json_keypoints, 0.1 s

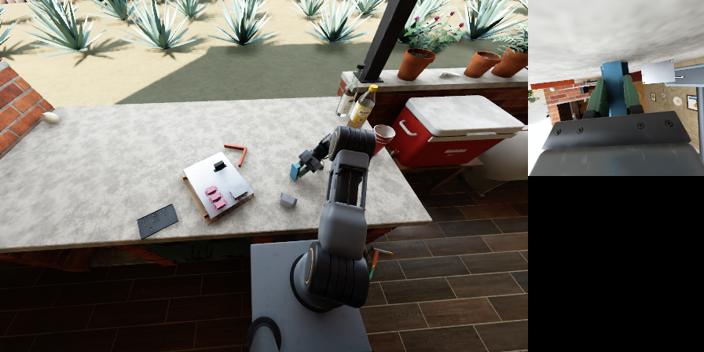R 513 -36 43, -34 73 -59, -91 -42 0, 24. Base. Head -4 54. Camera 13 161 716, 59 -4 -81, -7 -100 0
{"arm": {"points": [553.4, -123.2, 114.0, 532.7, -26.2, 43.0, 492.5, -44.9, 43.0]}, "base": [0.0, 0.0, 0.000], "head": [-0.069, 0.943]}

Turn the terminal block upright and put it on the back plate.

{"arm": {"points": [550.2, -119.1, 127.0, 522.3, -32.0, 48.6, 504.0, -40.1, 48.7]}, "head": [-0.071, 0.943]}
